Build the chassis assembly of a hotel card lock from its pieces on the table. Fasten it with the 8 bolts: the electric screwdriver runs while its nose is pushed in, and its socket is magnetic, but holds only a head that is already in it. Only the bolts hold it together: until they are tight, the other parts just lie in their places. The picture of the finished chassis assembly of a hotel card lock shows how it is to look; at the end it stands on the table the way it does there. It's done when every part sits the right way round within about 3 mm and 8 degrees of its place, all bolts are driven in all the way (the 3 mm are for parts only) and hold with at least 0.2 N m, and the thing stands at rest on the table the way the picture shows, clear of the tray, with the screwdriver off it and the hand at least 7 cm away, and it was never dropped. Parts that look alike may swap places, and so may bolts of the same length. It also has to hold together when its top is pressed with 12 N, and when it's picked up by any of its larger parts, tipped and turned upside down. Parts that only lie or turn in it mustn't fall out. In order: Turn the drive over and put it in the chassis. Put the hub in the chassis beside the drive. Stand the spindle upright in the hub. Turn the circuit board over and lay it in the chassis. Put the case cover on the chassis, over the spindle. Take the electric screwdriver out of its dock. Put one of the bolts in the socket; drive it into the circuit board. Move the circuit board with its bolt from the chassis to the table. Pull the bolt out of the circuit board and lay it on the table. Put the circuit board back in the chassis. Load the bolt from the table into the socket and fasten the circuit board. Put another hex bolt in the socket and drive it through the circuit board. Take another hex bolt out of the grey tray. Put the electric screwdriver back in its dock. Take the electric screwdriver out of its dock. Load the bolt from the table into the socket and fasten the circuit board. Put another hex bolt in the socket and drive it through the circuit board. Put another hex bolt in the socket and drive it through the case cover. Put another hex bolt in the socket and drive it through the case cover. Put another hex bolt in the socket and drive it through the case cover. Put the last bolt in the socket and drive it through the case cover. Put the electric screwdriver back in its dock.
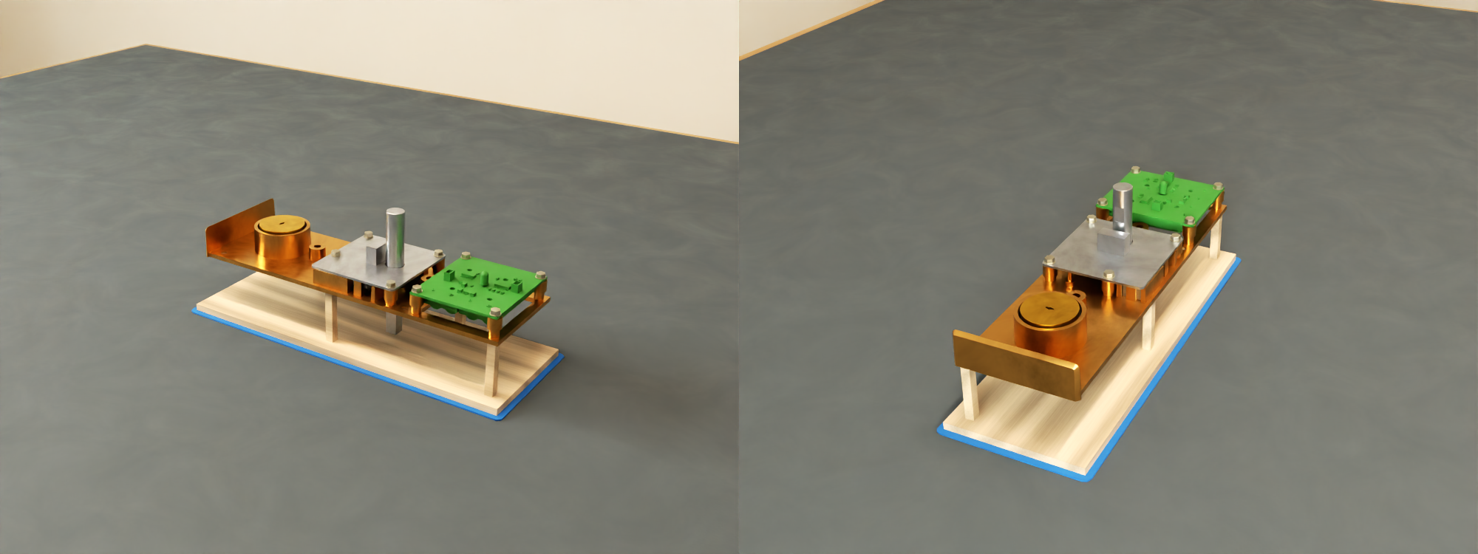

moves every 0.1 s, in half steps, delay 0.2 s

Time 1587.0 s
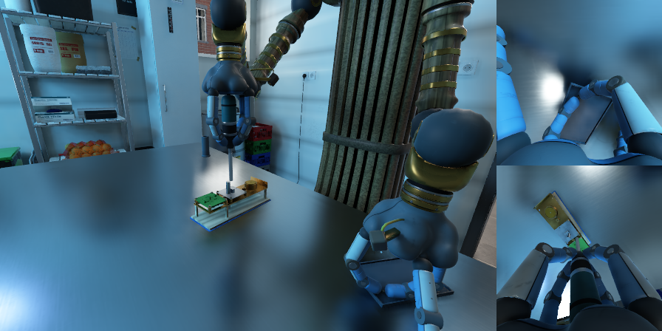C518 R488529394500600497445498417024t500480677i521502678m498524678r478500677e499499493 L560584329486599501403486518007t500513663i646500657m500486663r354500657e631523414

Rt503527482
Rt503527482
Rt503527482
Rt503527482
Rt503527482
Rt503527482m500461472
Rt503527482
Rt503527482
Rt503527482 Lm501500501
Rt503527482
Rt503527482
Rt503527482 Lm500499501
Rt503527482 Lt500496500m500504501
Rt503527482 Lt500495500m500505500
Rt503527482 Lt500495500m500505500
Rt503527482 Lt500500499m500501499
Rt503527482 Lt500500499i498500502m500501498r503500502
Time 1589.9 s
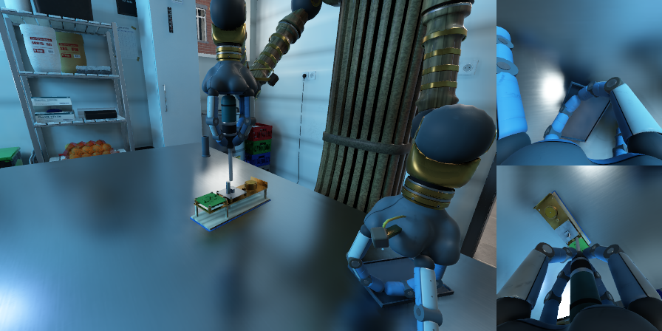C518 R488529394500600497445498417024t500480677i521502678m498524678r478500677e499499493 L561583329485599501403485518000t500510663i641500662m500490663r359500662e631523413

Rt503527482
Rt503527482
Rt503527482
Rt503527482
Rt503527482 L501496504
Rt503527482 L499490504
Rt503527482 L493486503500502498500
Rt503527482 L477486507499502496500
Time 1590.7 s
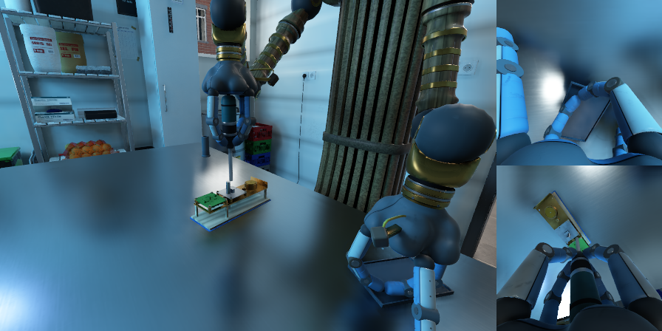C518 R488529394500600497445498417024t500480677i521502678m498524678r478500677e499499493 L560582329485599501403485518000t500510663i639500663m500490663r360500662e631523413

Rt503526482 L459488510499500494500
Rt503526482 L443492513500500490500e498482437
Rt503527482 L434496515500500488500
Rt503527482 L432498515498500490500
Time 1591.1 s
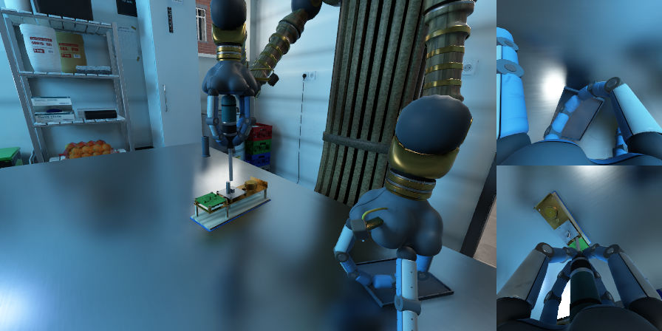C518 R488529394500600497445498417024t500480677i521502678m498524678r478500677e499499493 L552580331491600501402491519000t500510663i639500663m500490663r360500662e631521405

Rt503527482 L438500516498500492500
Rt503526482 L454506513499500494500
Rt503526482 L471514508499500496500
Rt503526482 L489516504
